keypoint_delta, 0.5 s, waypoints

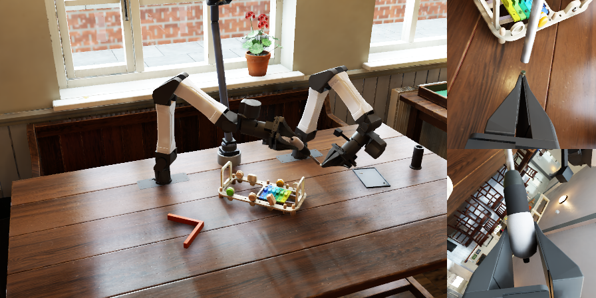R 249 734 1538, 95 13 -28, 30 -63 72, 34. L 367 852 1604, -69 67 -26, -42 -9 90, 2. Camera 952, 0 44 90, 100 1 0

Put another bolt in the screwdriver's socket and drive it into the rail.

R500500500503493508497506493 L498495498501500494497499502
